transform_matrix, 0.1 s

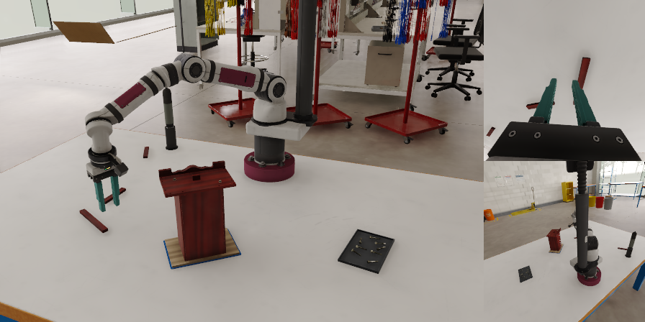R 451 -299 52, -10 -12 -99, 91 -41 -4, 30. Camera 1274 463 649, -83 -37 -41, -40 92 -2
matrix: 0.404 0.909 -0.100 0.451 0.902 -0.414 -0.122 -0.299 -0.153 -0.040 -0.987 0.052; gripper: 0.030

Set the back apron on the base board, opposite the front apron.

matrix: 0.403 0.909 -0.105 0.486 0.888 -0.417 -0.195 -0.291 -0.221 -0.015 -0.975 0.042
